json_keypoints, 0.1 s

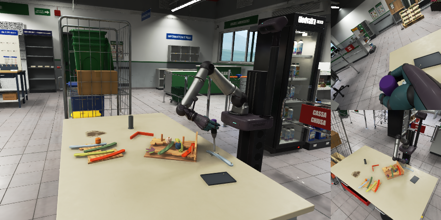R 393 211 189, -89 23 -39, 26 96 -3, 4, tips 15 38 123, 23 56 124, 6 57 124, -10 43 56, -22 42 51. Base. Camera 1203 1310 573, -38 -90 -22, -92 39 3
{"arm": {"points": [499.5, 183.8, 235.8, 389.4, 199.9, 189.3, 395.6, 222.8, 188.5], "thumb": [15.0, 38.1, 123.1], "index": [23.3, 56.4, 124.4], "middle": [6.1, 57.2, 124.2], "ring": [-10.2, 43.3, 56.0], "little": [-21.7, 41.5, 51.1]}, "base": [0.0, 0.0, 0.000]}

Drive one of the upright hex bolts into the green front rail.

{"arm": {"points": [501.0, 184.2, 251.1, 391.4, 202.2, 204.5, 396.7, 221.4, 203.8], "thumb": [15.9, 45.0, 121.2], "index": [23.1, 52.8, 123.4], "middle": [6.1, 52.2, 121.5], "ring": [-10.6, 42.5, 55.6], "little": [-20.9, 40.7, 51.8]}, "base": [0.0, 0.2, 0.000]}
